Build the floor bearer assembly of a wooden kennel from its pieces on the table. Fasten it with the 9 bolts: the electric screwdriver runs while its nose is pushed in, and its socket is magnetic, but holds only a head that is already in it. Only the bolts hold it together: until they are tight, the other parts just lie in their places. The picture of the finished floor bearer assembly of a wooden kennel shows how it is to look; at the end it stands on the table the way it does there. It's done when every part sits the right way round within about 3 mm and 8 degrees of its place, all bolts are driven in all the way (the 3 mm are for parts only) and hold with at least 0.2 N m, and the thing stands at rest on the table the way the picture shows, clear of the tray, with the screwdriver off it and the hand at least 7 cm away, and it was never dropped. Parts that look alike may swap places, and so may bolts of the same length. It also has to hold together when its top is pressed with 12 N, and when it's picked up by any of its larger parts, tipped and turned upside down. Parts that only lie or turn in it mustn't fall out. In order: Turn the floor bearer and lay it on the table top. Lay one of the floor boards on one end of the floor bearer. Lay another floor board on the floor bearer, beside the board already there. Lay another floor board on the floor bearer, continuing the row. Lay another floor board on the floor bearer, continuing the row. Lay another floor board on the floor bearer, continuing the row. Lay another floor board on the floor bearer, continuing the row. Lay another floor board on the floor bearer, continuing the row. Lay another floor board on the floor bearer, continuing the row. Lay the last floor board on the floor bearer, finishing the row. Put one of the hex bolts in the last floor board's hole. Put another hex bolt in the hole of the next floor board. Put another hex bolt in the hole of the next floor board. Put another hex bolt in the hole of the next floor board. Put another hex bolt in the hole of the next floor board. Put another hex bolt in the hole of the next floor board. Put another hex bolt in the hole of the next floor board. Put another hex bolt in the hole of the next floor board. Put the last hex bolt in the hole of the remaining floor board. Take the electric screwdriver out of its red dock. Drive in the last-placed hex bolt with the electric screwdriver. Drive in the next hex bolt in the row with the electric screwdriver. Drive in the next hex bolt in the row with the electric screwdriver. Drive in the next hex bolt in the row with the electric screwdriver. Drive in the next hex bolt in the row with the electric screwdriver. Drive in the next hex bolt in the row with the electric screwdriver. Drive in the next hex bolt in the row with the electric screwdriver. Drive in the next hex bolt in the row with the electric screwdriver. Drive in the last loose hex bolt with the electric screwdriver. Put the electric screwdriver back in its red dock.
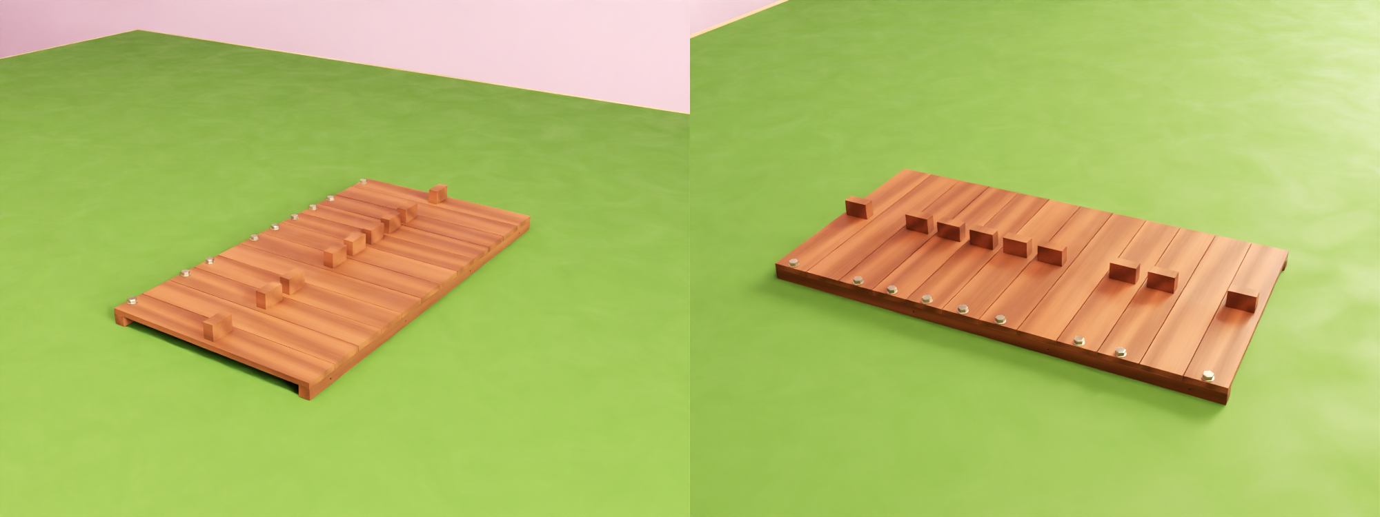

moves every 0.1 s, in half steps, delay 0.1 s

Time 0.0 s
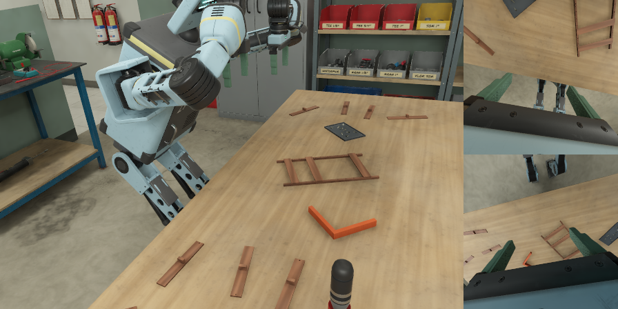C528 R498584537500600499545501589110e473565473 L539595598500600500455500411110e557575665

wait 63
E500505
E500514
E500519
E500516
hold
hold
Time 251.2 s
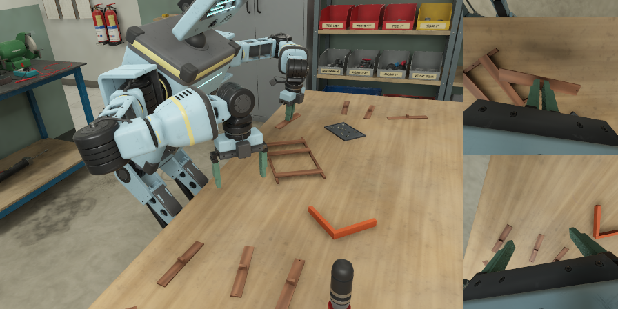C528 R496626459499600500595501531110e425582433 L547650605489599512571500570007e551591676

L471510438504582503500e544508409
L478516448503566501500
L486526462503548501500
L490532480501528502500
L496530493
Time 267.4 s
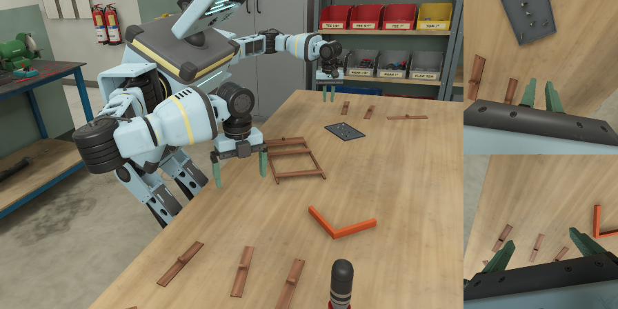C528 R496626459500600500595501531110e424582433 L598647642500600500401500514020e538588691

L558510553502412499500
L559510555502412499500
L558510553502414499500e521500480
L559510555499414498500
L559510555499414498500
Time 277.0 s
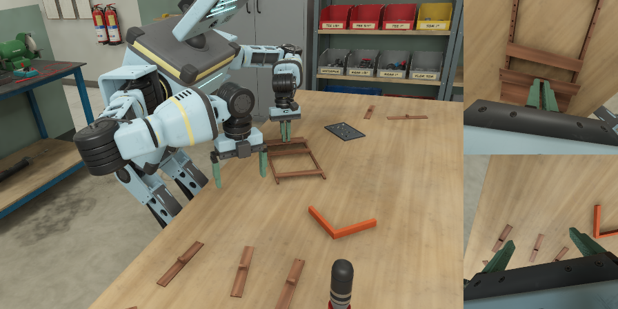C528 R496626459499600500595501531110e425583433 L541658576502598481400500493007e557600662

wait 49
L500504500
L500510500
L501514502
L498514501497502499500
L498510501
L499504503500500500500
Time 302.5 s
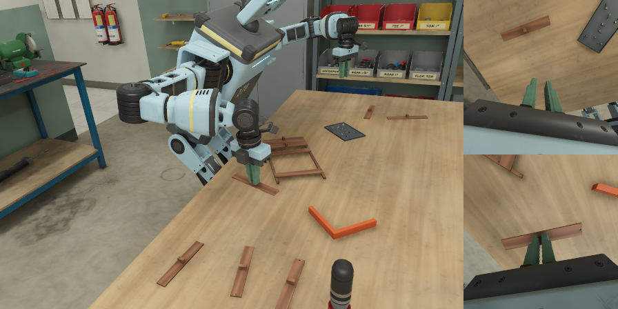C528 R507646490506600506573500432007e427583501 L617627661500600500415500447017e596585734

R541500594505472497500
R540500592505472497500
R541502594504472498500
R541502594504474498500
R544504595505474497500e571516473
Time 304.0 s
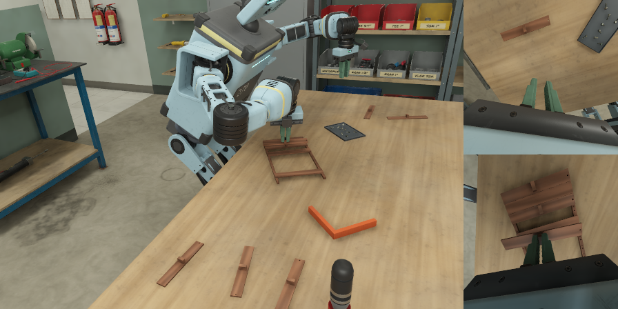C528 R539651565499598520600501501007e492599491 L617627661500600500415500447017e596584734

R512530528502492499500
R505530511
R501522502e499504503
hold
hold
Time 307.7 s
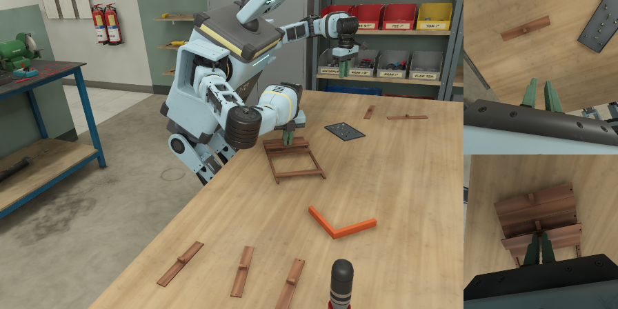C528 R542658570499598521600500506007e500604494 L617627661500600500415500447017e596584734

R500510500
R501506497
hold
R501502497496500500500
R499502498491500500500
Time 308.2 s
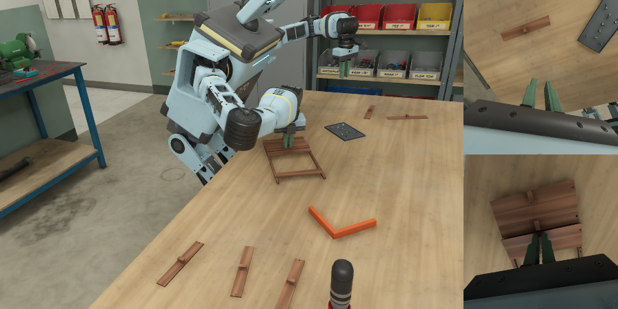C528 R542661570499598521600500506007e499606494 L617627661500600500415500447017e596584734

R500502500484500499500
R500504500479500497500
R500504500479500497500
R500504500481500498500
R501506502488500499500
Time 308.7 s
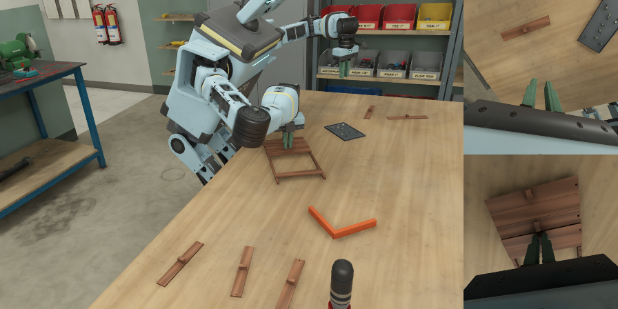C528 R542662570500600506600500506007e507606497 L617627661500600500415500447017e596584734

R501508502493500499500
hold
R500506500
hold
hold
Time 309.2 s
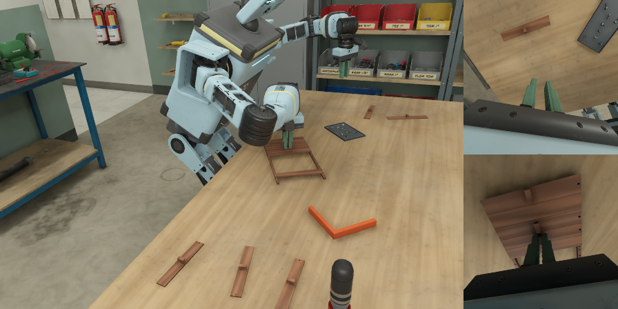C528 R542662570500600500600500506007e511606499 L617627661500600500415500447017e596584734

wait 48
R500506500501500502515
R500506500501500502510
hold
hold
R500496500
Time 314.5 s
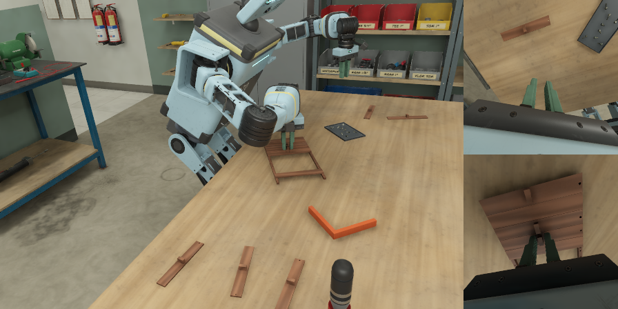C528 R542663570499600500600501506017e510606499 L617627661500600500415500447017e596584734

R500478500
R500454500
R500428500
R500408500e511442495
R500398500
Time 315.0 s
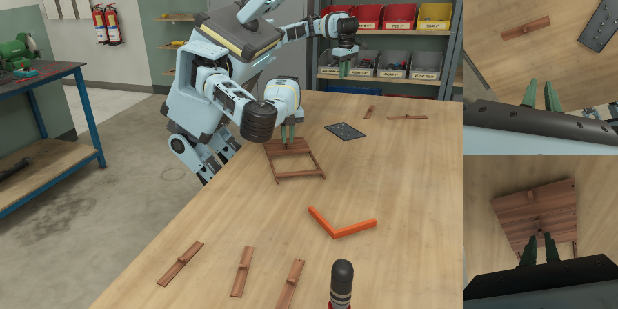C528 R542654570500600500600500506017e511601499 L617627661500600500415500447017e596584734

R499396498500502500500
R491396487500506500500
R481402472500512500500
R467426447500524500500
R456452426501534502504e399470460
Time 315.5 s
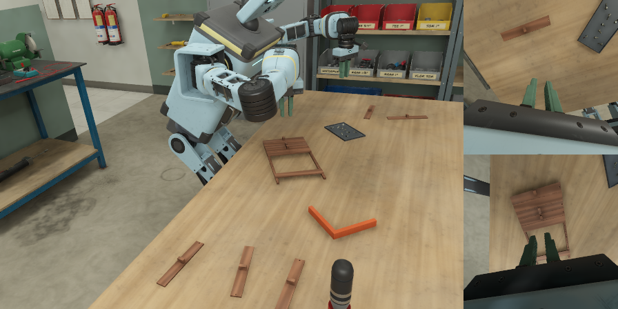C528 R540626567500600500600499502017e510585497 L617627661500600500415500447017e596583734

R448474414501538502500
R445484409500540500497
R444490407498542501500
R444492407499542503500
R443492410498542501500
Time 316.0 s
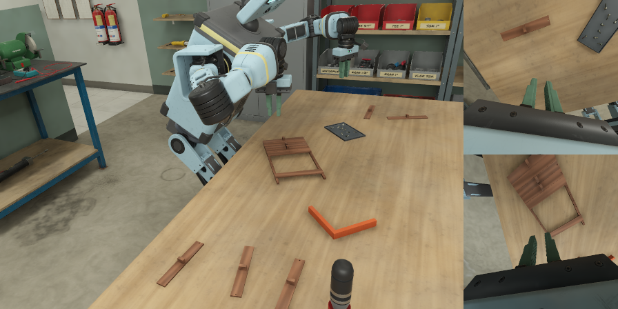C528 R526618545501600501594500467018e477582488 L617627661500600500415500447017e596584734

R440492409498542501500
R443492410500540500500
R444494407500540500505
R444494407498542501500
R442494408498542501500
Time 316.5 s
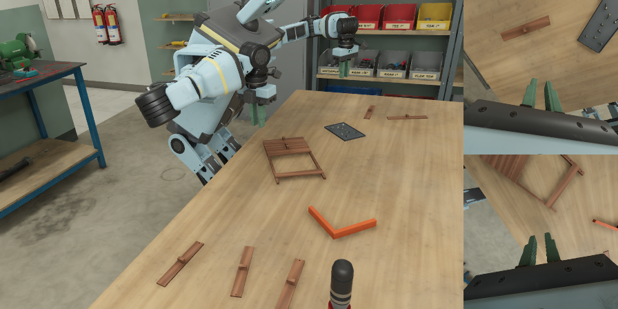C528 R511616520501600501575500434019e441583493 L617627661500600500415500447017e596584734

R441496406498542501497e427506542
R442500408498540501500
R444500407500540500500
R443500406498542501500
R444504407498542501500
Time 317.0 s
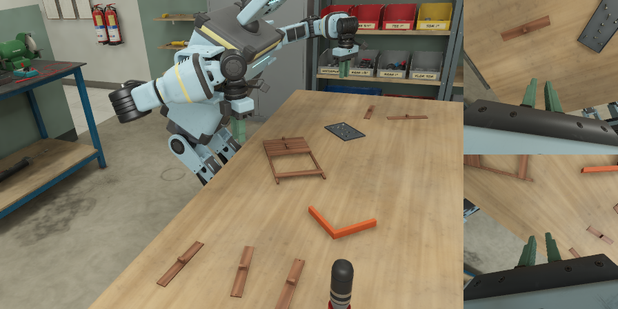C528 R495615495501600501545500411020e422584504 L617627661500600500415500447017e596584734

R447504408498542501500
R447506408500540500500
R446506406500540500500
R444508407498542501500
R444510407498542501500
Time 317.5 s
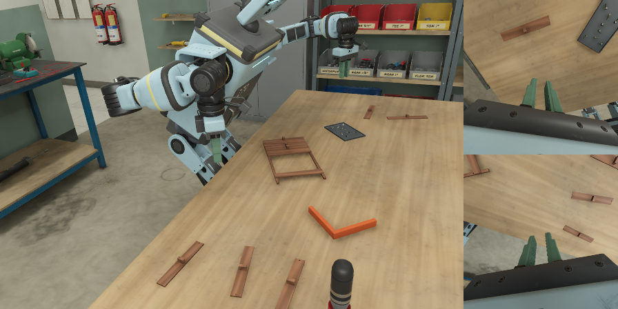C528 R480617471501600501508501400020e416581509 L617627661500600500415500447017e596584734

R447512408498540501500
R448512407498540501500
R448512407498542501500
R449514409498540501500
R451518413498538501500
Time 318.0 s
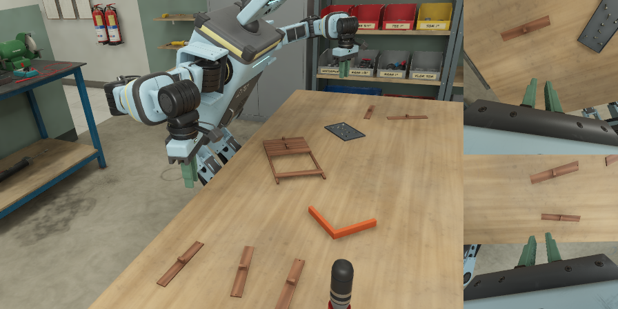C528 R466619449500600501474501404020e419580507 L617627661500600500415500447017e596584734

R459526424498532501500
R475546450498522501500
R491564478
R501572493498502501500e499510498
R504572498
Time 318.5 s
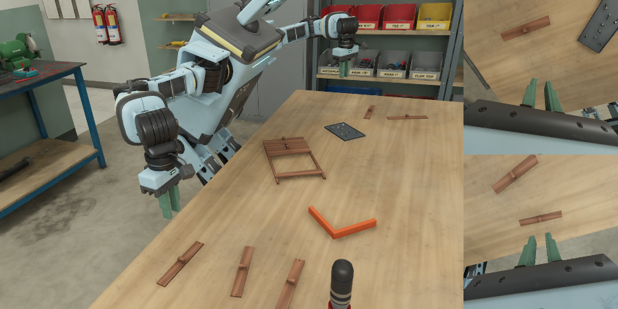C528 R455629430500600501448500415020e426581502 L617627661500600500415500447017e596584734

R504574500
R501574502
R500570500
R500566500
R500550500
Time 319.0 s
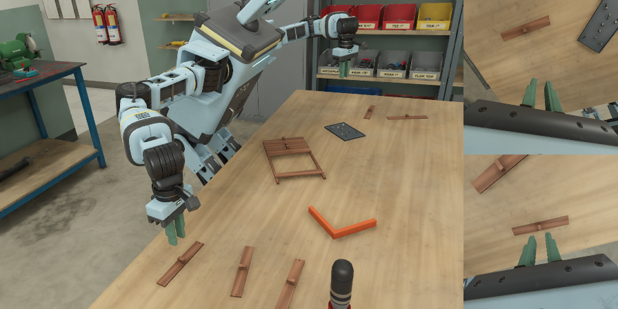C528 R455649430500600500448500415020e426583501 L617627661500600500415500447017e596584734

R500532500
R500516500
hold
hold
hold
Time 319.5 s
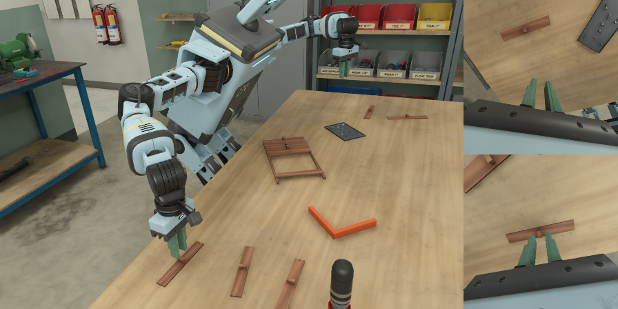C528 R455657430500600500448500415020e428584500 L617627661500600500415500447017e596584734

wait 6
R501510502
R500524504
R500530504
R499526503
R500522500
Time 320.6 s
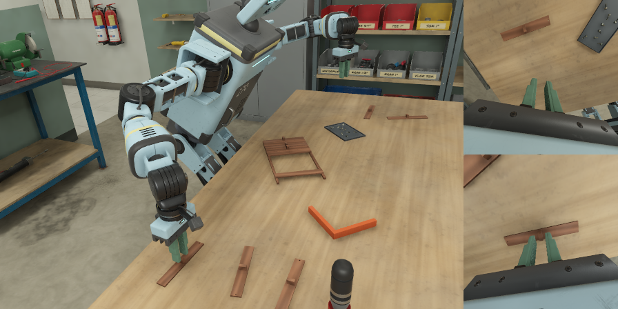C528 R455661431500600500448500415020e428584500 L617627661500600500415500447017e596584734

R500518500
R500510500
R500504500
R500500500500500500480
hold
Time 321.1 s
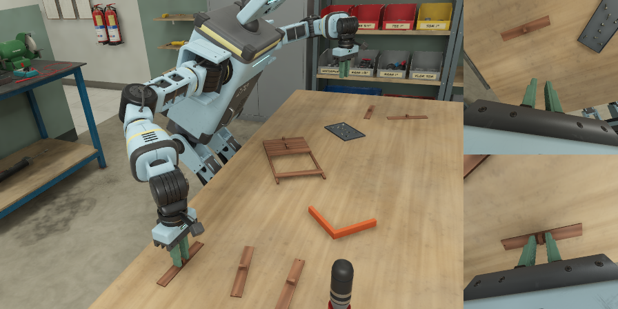C528 R455664431500600500448500415017e429585499 L617627661500600500415500447017e596584734

hold
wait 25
R500498500
R500482500
R501462502
R513446516500502500500e478496514
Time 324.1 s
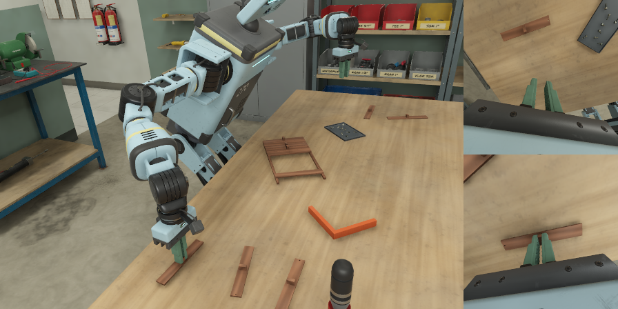C528 R455662431500600500448500415007e429584500 L617627661500600500415500447017e596584734

R532440531502506499500
R552454550502510499500
R568476568501512502500
R575492576501514502500e485496510
R575494576502514499500
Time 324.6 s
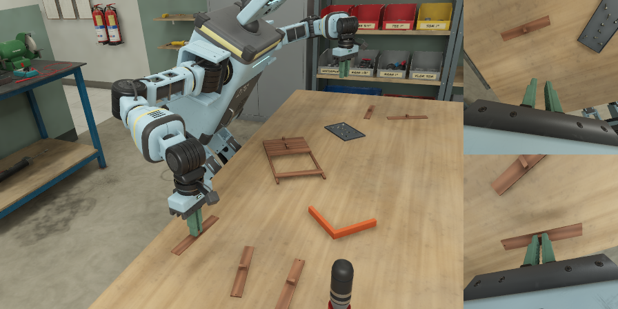C528 R467651443499600500441499419007e423582504 L617627661500600500415500447017e596584734

R578494575501514497500
R577496576502514499500
R577492577502514499500
R577494577502514499500
R575494576500516500500e521512485
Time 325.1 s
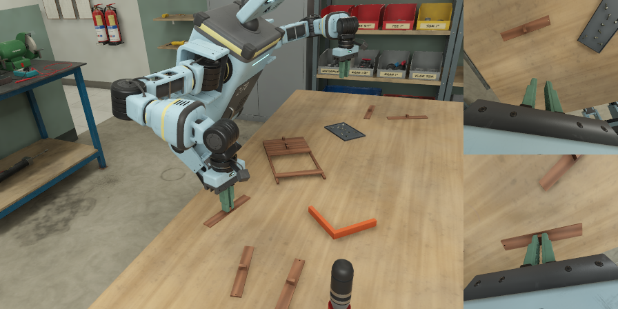C528 R488649464500600500431500428007e423581504 L617627661500600500415500447017e596583734

R572496576500516500500
R572494576500514500500
R573494577502514499500
R570494581499516498500
R568494580499518498500
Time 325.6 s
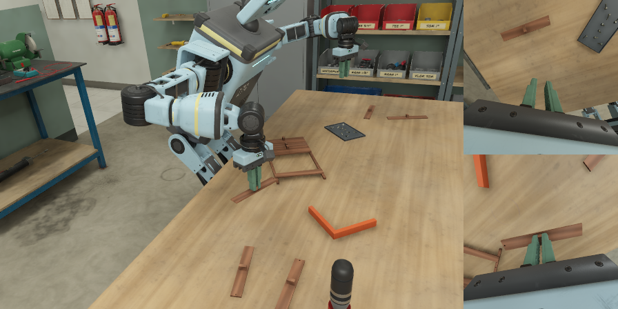C528 R507647484500600499422500438007e431584498 L617627661500600500415500447017e596584734

R565496584499518498500
R564500586499518498500
R561500588496520497500e570514475
R557500590496520497500 Le500502500
R553502592495520496500e586516479
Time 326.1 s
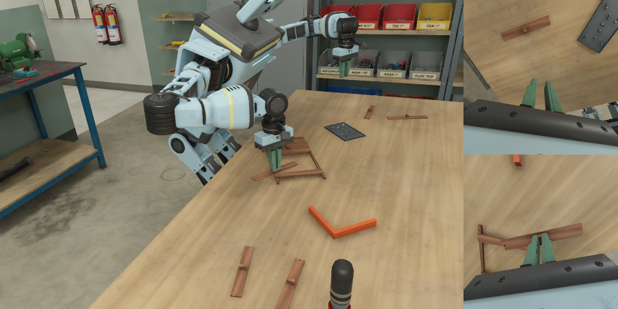C528 R524646507502600496412500452007e447588491 L617627661500600500415500447017e596583734

R548504594494522496500
R542502595491524496500
R532512598492526497500
R528516600492526497500
R527516598490526498500
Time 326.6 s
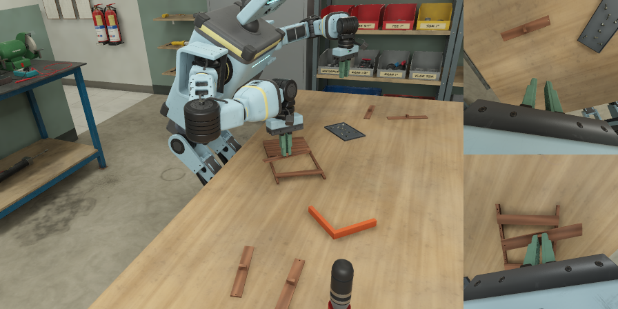C528 R536649533504599488404500472007e473594488 L617627661500600500415500447017e596585734

R525514593490524498500
R524514587490522498500
R518522567492518497500
R512530546495514498500
R506530521
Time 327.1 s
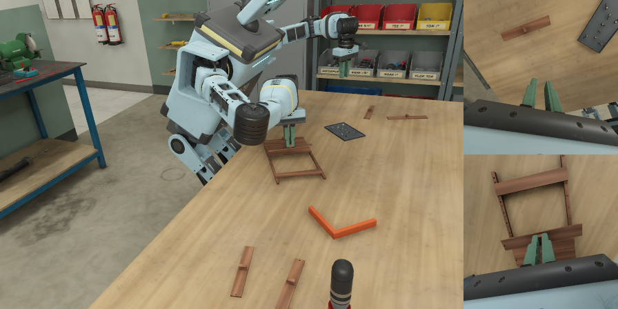C528 R542654555503598479400501491007e506603496 L617627661500600500415500447017e596585734

R502528508
R500518500
hold
hold
hold
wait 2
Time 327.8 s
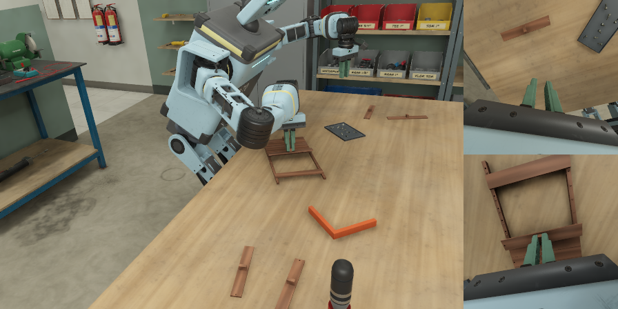C528 R542658557503598479400501493007e509607499 L617627661500600500415500447017e596585734

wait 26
R500504500
R500510500498502501500
R500514500
R502512499
R502508499
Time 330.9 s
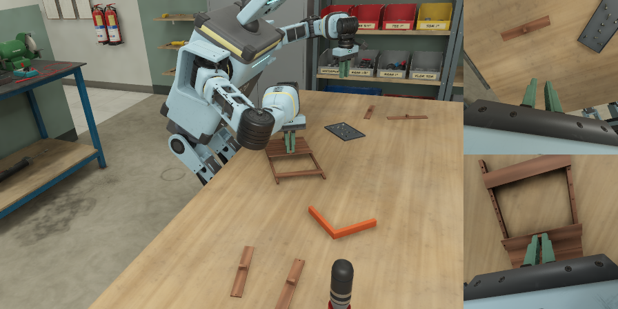C528 R542660557502598478400500494007e509608499 L617627661500600500415500447017e596585734

R501504502
R500502504503500501500
R500500504507500501500
R501500502512500501500e479492490
R500502500518500500500
